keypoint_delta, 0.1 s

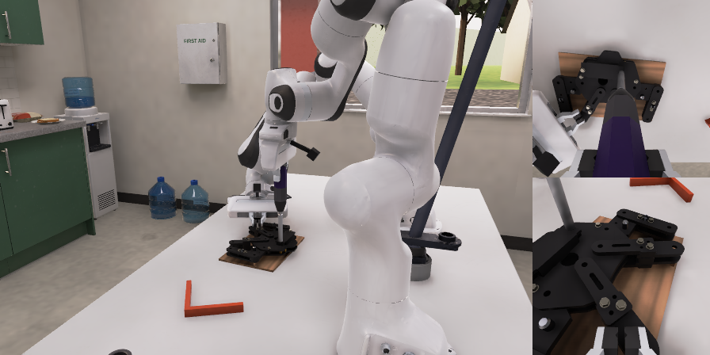R -33 496 1257, 0 45 -89, -100 0 0, 5. L 35 298 1118, -2 100 1, -34 0 -94, 34. Camera 545, 0 26 96, 100 1 0

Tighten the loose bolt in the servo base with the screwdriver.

R500503500505500500496500500 L501497499503500509496501491
